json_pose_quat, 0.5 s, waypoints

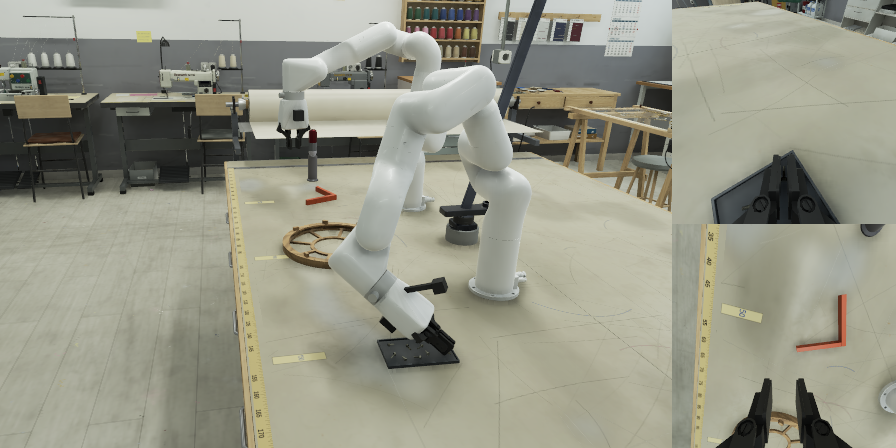R 469 -431 231, 0 0 -100, -97 -25 0, 24. L 309 581 35, -68 45 -58, 55 84 0, 6. Camera 728 1462 645, -20 -91 -35, -98 21 2
{"right": {"position": [0.469, -0.431, 0.231], "rotation": [0.002, -0.792, 0.611, -0.001], "gripper": 0.024}, "left": {"position": [0.309, 0.581, 0.035], "rotation": [0.441, -0.252, -0.851, -0.133], "gripper": 0.006}}

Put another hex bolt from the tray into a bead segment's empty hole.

{"left": {"position": [0.381, 0.467, 0.085], "rotation": [0.243, -0.455, -0.847, -0.131], "gripper": 0.000}}
